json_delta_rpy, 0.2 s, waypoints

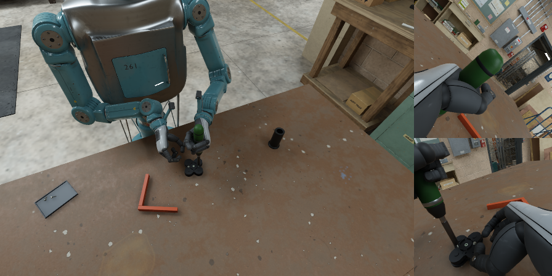R 455 29 48, 57 59 -57, 72 -69 0, 6, tips 18 32 107, 18 62 108, 6 44 74. L 514 10 177, 25 -97 -1, -96 -25 12, 0, tips 35 -64 103, 20 -37 68, 5 -38 66. Base. Camera 893 -102 744, -54 28 -79, 43 90 3

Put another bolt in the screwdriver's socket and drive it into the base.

{"right": {"position": {"x": -0.1, "y": 0.0, "z": 0.1}, "thumb": {"thumb_x": 0.1, "thumb_y": 0.1, "thumb_z": 0.0}, "index": {"index_x": -0.6, "index_y": -0.8, "index_z": -0.2}, "middle": {"middle_x": 0.0, "middle_y": 0.1, "middle_z": 0.2}}, "left": {"position": {"x": 0.0, "y": 0.0, "z": -6.1}, "rotation": {"roll": 0.4, "pitch": 0.1, "yaw": 0.0}, "thumb": {"thumb_x": -0.6, "thumb_y": -1.5, "thumb_z": -0.8}, "index": {"index_x": 2.0, "index_y": -8.0, "index_z": -9.0}, "middle": {"middle_x": 0.2, "middle_y": -9.2, "middle_z": -8.7}}, "base": {"forward": -0.1, "left": -0.1, "turn_left": 0.0}}
